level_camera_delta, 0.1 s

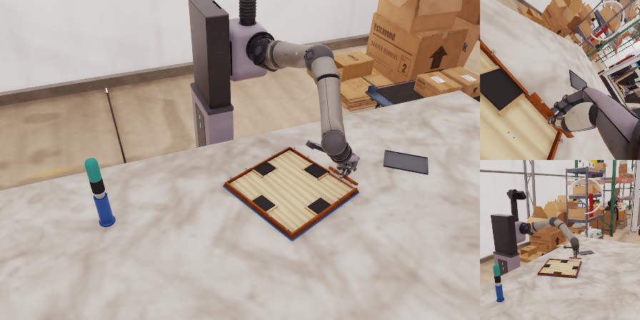R 329 860 1039, 1 100 1, 76 -1 65, 1, tips 13 32 105, 20 46 105, 5 46 106, -8 35 48. Base. Camera 914, 0 61 79, 100 0 0

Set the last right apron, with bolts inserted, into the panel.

R500505500500500500499t501509497i499495498m500495498r500499501 B500500500
